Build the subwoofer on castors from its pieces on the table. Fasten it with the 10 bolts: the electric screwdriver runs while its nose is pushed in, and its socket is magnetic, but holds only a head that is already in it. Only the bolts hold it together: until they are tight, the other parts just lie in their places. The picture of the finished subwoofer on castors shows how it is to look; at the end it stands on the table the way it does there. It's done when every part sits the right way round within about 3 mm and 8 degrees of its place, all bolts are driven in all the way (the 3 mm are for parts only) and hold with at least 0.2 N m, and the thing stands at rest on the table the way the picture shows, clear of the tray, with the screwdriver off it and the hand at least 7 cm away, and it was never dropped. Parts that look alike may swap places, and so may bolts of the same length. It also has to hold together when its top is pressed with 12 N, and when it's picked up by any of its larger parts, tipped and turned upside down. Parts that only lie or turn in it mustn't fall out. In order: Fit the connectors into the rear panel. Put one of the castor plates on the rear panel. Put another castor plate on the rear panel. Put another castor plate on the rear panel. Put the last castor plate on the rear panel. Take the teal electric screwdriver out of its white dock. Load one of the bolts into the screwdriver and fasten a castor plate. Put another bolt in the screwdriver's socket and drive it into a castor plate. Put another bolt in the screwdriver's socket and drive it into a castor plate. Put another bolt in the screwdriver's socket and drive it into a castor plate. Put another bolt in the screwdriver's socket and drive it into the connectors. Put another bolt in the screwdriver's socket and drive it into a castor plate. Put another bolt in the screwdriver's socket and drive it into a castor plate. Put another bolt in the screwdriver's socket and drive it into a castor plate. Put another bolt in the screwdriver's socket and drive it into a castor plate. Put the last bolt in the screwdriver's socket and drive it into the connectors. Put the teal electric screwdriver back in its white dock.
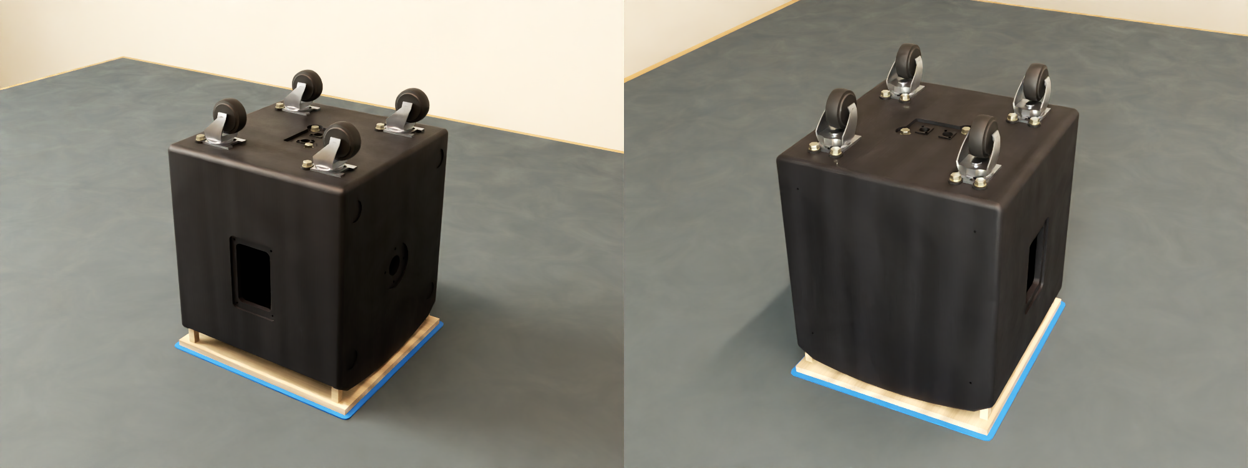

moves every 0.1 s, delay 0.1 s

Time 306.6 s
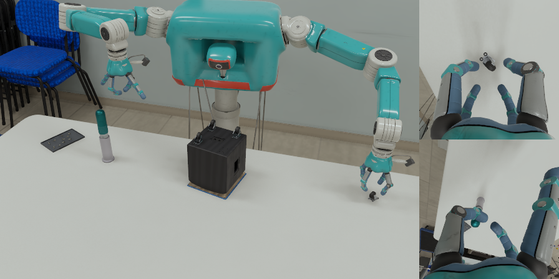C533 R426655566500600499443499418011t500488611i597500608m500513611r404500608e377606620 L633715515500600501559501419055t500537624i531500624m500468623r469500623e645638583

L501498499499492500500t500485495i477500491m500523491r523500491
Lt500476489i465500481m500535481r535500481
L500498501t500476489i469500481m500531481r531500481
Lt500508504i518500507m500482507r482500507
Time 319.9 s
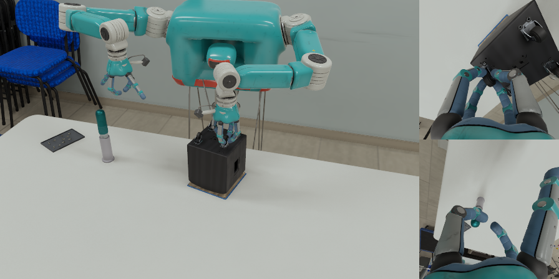C533 R426655566500600499443499418011t500488611i597500608m500513611r404500608e377606620 L512677527500600500412500548014t500514622i515500624m500487623r483500623e580629551

Li483498491r516498492
Li483498491r516498492
Li483498491r516498492
L500498501i483498491r516498492
Li483498491r516498492
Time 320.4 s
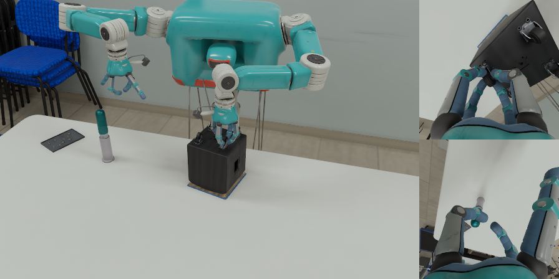C533 R426655566500600499443499418011t500488611i597500608m500513611r404500608e377606620 L512677527501600500412501548014t500514622i515500624m500487623r483500623e580629551

Li483498491r516498492
Li483498491r516498492
Li483498491r516498492
Li483498491r516498492
Li483498491r516498492
Li483498491r516498492
Li483498491r516498492
Li483498491r516498492
Li483498491r516498492
Li483498491r516498492
Li483498491r516498492
Li483498491r516498492
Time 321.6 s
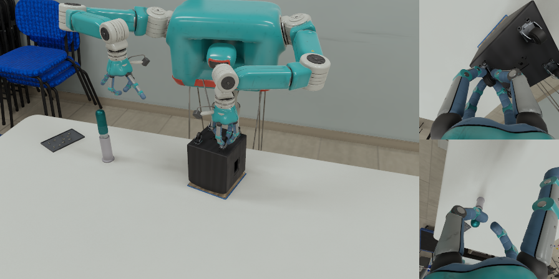C533 R426655566500600499443499418011t500488611i597500608m500513611r404500608e377606620 L512677527501600500412501548014t500514622i515500624m500487623r483500623e580629551

L500499501i483498491r516498492
L501501502i483498491r516498492
L501503502i483498491r516498492
L501504501500500501500i483498491r516498492
L500504501i483498491r516498492
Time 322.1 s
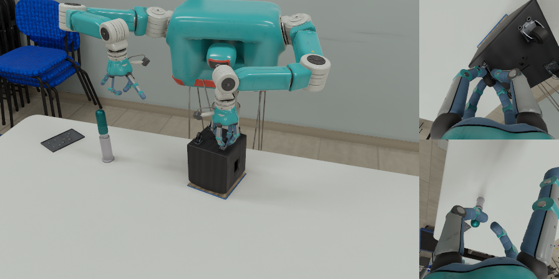C533 R426655566500600499443499418011t500488611i597500608m500513611r404500608e377606620 L512679528500600500412500548014t500514622i515500624m500487623r483500623e580630551

L500503501i483498491r516498492
L500503501i483498491r516498492
L500504500i483498491r516498492
L500504500i483498491r517498492
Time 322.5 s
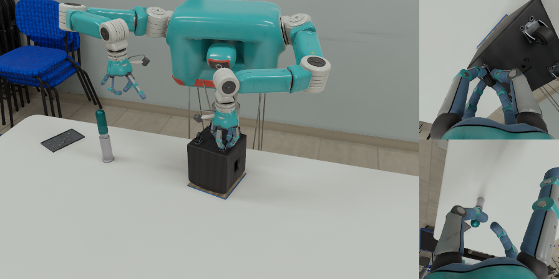C533 R426655566500600499443499418011t500488611i597500608m500513611r404500608e377606620 L512681528500600500412500548014t500514622i515500623m500487623r483500623e581631551

L500498501i483498491r517498492
R500499500 Li483498491r516498492
Li483498491r517498491
Li483498491r517498491
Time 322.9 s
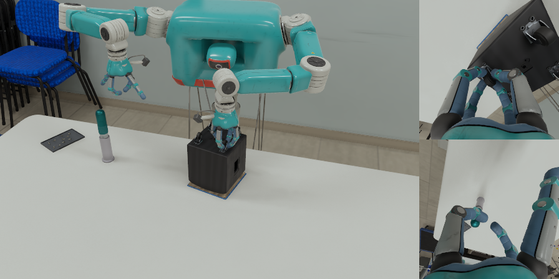C533 R426655566500600499443499418011t500488611i597500608m500513611r404500608e377606619 L512681528500600500412500548014t500514622i515500623m500487623r483500623e581631551

Li483498491r517498491
Li483498491r517498492
Li483498491r517498492
Li483498491r517498491
Li483498491r517498491
Li483498491r517498491
Li483497491r517498491
Li483497491r517498491
Li483497491r517498491
Li483497491r517497491
Li483497491r517497491
Li483497491r517497491
Li483497491r517497491
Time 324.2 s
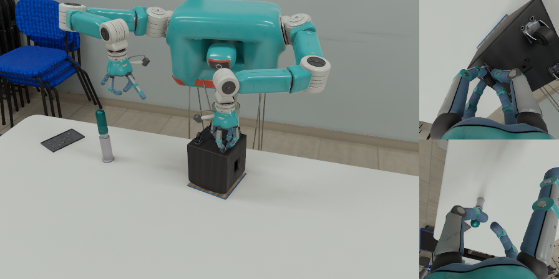C533 R426655566500600499443499418011t500488611i597500608m500513611r404500608e377606619 L512681528500600500412500548014t500514622i515500623m500487623r483500623e580631551

Li483497491r517497491
Li483497491r517497491
Li483497491m499515493r517497491
Li483497491m499515493r517497491
L501499501i483497491r517497491
L501500501i483497491m499515492r517497491
Lt500492497i483497491m499515492r517497491
Li483497491m499515492r517497491
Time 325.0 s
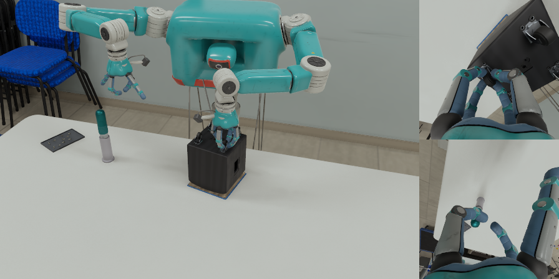C533 R426655566500600499443499418011t500488611i597500608m500513611r404500608e377606619 L512681528500600500412500548014t500514623i515500624m500487623r483500623e581631551

L500500501i483497491r517497491
L500501501t500492496i483497491r517497491
Li483497491r517497491
Li483497491m499515493r517497491
Li483497491r517497491
Li483497491r517497491
Li483497491m499515492r517497491e500496500
Li483497491m499515492r517497491
Li483497491m499515492r517497491
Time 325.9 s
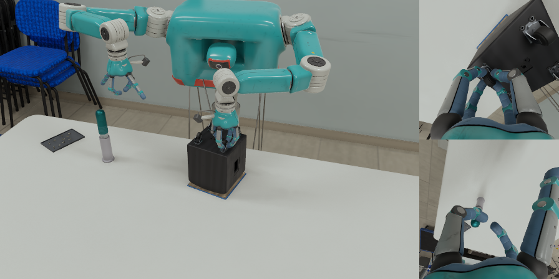C533 R426655566500600499443499418011t500488611i597500608m500513611r404500608e377605619 L512681528500600500412500548014t500514623i515500624m500487623r483500623e581630551

Lt500493496i485498492m499513493r515498492
Lt500497498i493499497m500506497r507499497
Lt500501500i501500500m500499500r499500500
Lt500502500i502500500m500498500r498500500
L500501500t500503500i503500500m500497500r497500500
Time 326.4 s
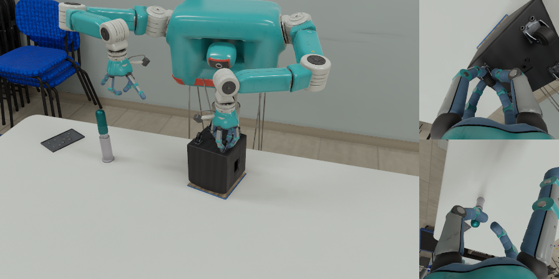C533 R426655566500600499443499418011t500488611i597500608m500513611r404500608e377605619 L512682528500600500412500548018t500516623i517500624m500484623r481500623e581630551

Lt500504500i503500500m500497500r496500500
Lt500509500i511500500m500490500r491500500
Lt500510500i515500500m500489500
Li512500500r495500500
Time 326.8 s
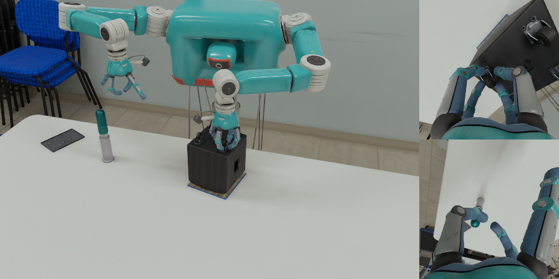C533 R426655566500600499443499418011t500488611i597500608m500513611r404500608e377605619 L512682528500600500412500548034t500524623i524500623m500477623r474500623e581631551

Li504500500
hold
Li498500500
hold
L500497501
L500496502
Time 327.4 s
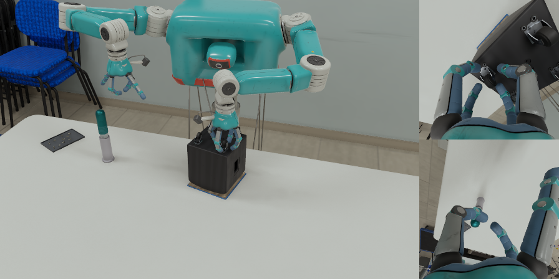C533 R426655566500600499443499418011t500488611i597500608m500513611r404500608e377605620 L512682528500600500412500548042t500528623i528500623m500472623r473500623e581630551

L500492502
L501487501
L501482500
L501479501
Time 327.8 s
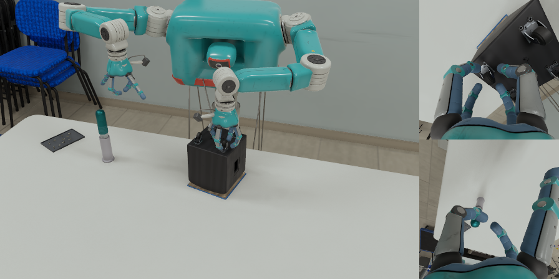C533 R426655566500600499443499418011t500488611i597500608m500513611r404500608e377605620 L512679528500600500412500548042t500528623i528500623m500472623r473500623e581628551

L501482501
L500487500
L500492500
hold
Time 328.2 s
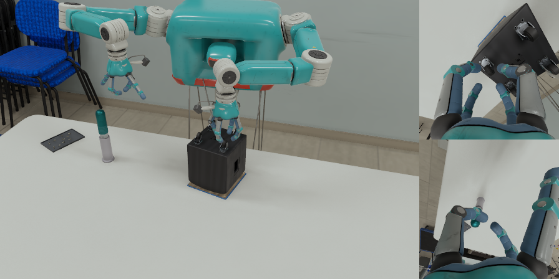C533 R426655566500600499443499418011t500488611i597500608m500513611r404500608e377605620 L512672528500600500412500548042t500528623i528500623m500472623r473500623e581625550

hold
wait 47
L503497501500499500500t500508500i508500500m500492500r492500500
L509496502500495500500t500514500i514500500m500486500r486500500
L518494504500488500500r487500500
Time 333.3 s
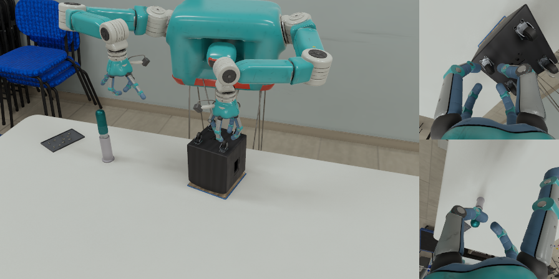C533 R426655566500600499443499418011t500488611i597500608m500513611r404500608e377605620 L513672528500600500412500547050t500532623i531500623m500469623r469500623e582625550

L529492506500481500500t500507500
L537489507500476500500
L541487509500473500500
L543486510500471499500
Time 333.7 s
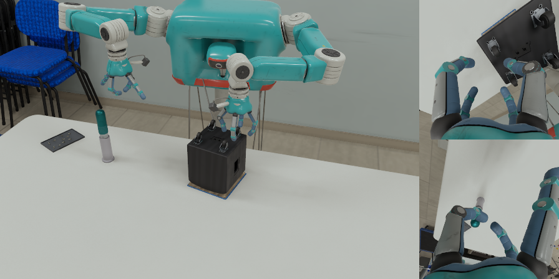C533 R426655566500600499443499418011t500488611i597500608m500513611r404500608e377605620 L526669530500600500402500518069t500541623i541500623m500459623r459500623e597624552

L545485510500471499500
L545485509501471500500
L544485508501470500500
L543485508501470499500
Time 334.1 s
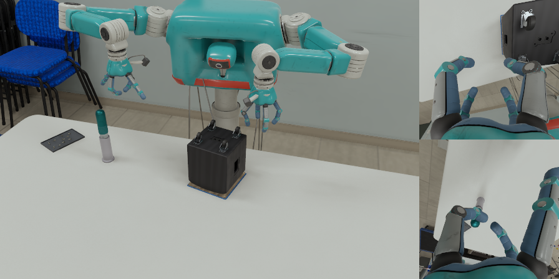C533 R426655566500600499443499418011t500488611i597500608m500513611r404500608e377605619 L545663534500600500403500474070t500542623i541500623m500459623r459500623e615621558

L543485508500471499500
L544486508500472500500
L542487508500473500500
L535489507500477499500
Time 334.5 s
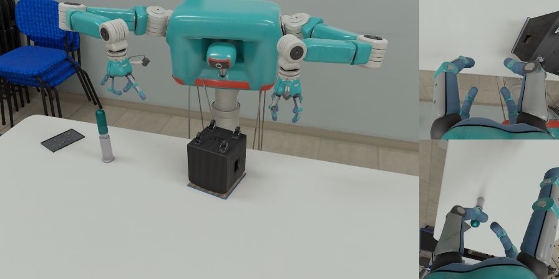C533 R426655566500600499443499418011t500488611i597500608m500513611r404500608e377605619 L564658537500600500423500436070t500542623i541500623m500459623r459500623e631616568

L524492505501484499500
L514495503501491500500
L506497502
hold
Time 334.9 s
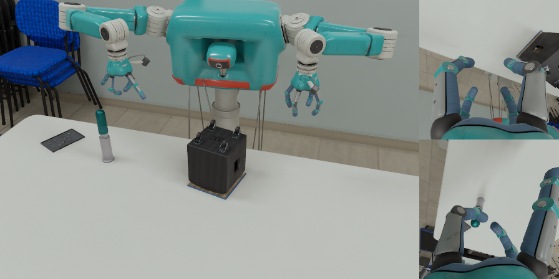C533 R426655566500600499443499418011t500488611i597500608m500513611r404500608e377605619 L574655539500600501438501421070t500542623i541500623m500459623r459500623e637614572

hold
hold
hold
hold
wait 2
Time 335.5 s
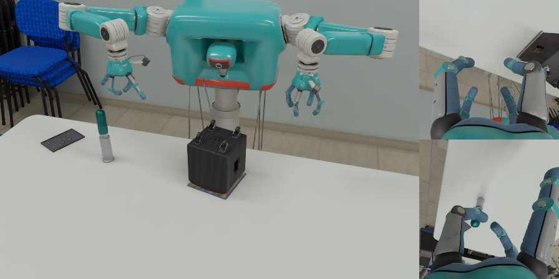C533 R426655566500600499443499418011t500488611i597500608m500513611r404500608e377605620 L573655539501600501438501421070t500542623i541500623m500459623r459500623e636614572

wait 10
R499498502 L499498500 B500500496
R497498504500501500500 L496498499500501500500 B499500489
R494498508500502500500 L491498497499502500500 B499500479
R490499514500503500500 L486498496499503500500 B499499469
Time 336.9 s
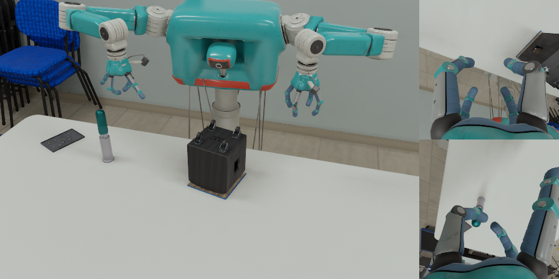C533 R424655568500600499440499420011t500488611i597500608m500513611r404500608e376605626 L571655538501600501436501423070t500542623i541500623m500459623r459500623e633614568

R488499515500504500500 L483498495500504500500 B498498461
R488499513500504500500 L483499495500504500500 B497497454
R490498513500504500500 L483499496500504500500 B497496447
R490498515500504500500 L483499498500504500500 B497495440
